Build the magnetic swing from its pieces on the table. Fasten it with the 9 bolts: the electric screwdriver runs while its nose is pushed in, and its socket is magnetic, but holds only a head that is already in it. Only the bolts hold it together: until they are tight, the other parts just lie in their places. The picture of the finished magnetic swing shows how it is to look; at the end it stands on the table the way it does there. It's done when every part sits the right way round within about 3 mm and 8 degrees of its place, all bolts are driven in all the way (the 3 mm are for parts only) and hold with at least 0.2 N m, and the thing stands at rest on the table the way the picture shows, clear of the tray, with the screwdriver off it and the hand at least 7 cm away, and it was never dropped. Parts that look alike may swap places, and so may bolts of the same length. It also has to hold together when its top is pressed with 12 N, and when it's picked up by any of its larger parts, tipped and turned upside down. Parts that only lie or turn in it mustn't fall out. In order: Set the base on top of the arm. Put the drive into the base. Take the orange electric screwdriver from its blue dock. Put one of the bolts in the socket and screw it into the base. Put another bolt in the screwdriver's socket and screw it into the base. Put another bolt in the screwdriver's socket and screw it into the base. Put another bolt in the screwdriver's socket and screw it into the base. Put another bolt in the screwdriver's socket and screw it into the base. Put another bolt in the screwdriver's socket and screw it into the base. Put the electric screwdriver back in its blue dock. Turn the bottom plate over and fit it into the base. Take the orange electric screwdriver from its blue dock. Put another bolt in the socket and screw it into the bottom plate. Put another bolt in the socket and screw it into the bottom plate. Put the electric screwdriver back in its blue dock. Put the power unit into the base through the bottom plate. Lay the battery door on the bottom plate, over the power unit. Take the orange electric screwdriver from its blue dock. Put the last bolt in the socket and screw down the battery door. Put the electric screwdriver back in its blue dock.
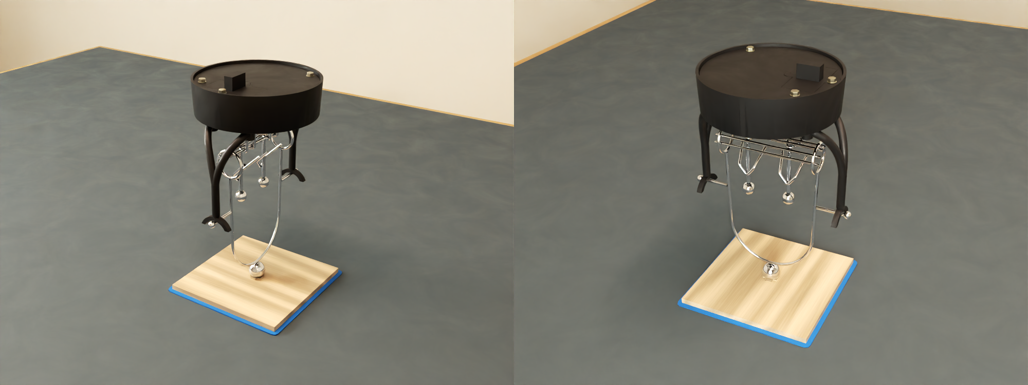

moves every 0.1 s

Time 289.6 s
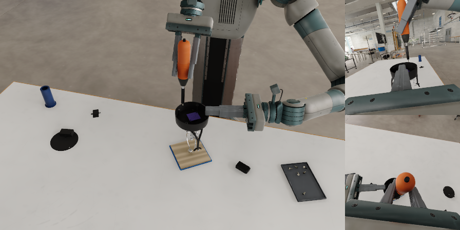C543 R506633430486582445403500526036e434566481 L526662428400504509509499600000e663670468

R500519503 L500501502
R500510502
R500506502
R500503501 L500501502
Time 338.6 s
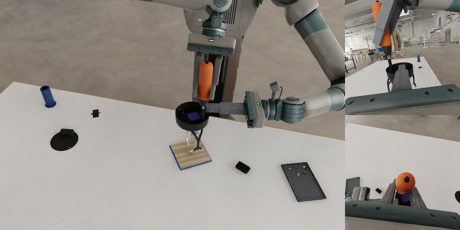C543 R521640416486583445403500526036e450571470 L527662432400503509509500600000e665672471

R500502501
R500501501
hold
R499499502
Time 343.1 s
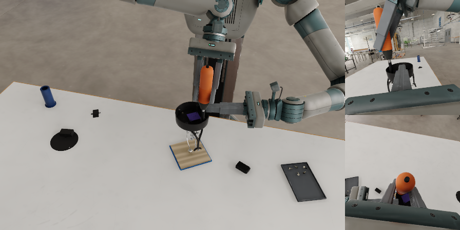C543 R522644416485583445403500526036e451573469 L527662432400503509509500600000e665672471

hold
R499503501
R500502501500500499500
R500502501
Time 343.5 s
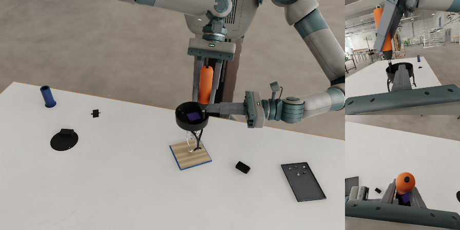C543 R522644416486583445403500526036e451573469 L527662432400503509509500600000e665672471

hold
R500502501
hold
hold
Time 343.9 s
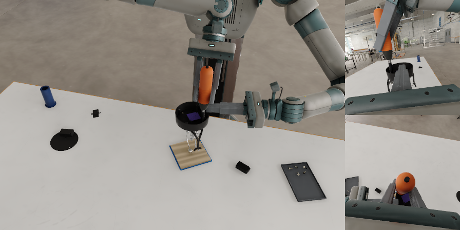C543 R522644416486583446403500526036e451573469 L527662432400503509509500600000e665672471

hold
R499502501
R499503501
hold
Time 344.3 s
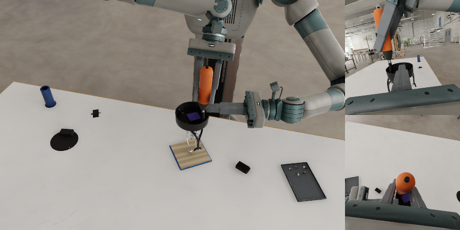C543 R522644416486583446403500526036e450573469 L527662432400503509509500600000e665672471

hold
hold
R500502501
hold
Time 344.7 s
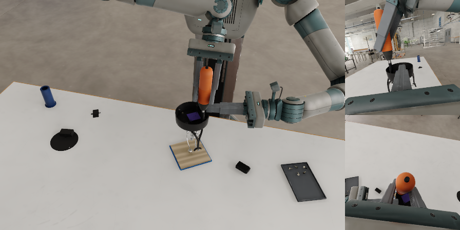C543 R522644416486583446403500526036e450573469 L527662432400503509509500600000e665672471

hold
hold
hold
hold
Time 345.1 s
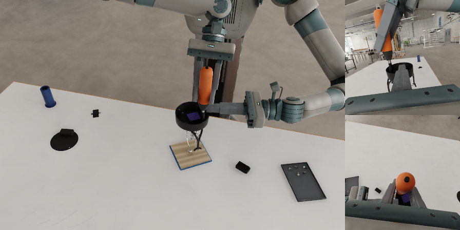C543 R522644416486583446403500525036e450573469 L527662432400503509509500600000e665672471

hold
hold
hold
hold
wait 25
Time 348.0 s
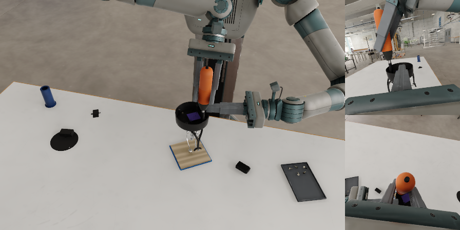C543 R522644416486583446403500526036e450573469 L527662432400503509509500600000e665672471

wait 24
R500501501 L501502501
hold
R500500501
R500498501
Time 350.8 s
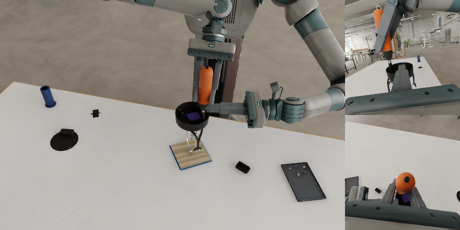C543 R522644416486583446403500526036e450573469 L527662432400503509509500600000e665672472

R500497501
R500496501
R500494501
R500489501
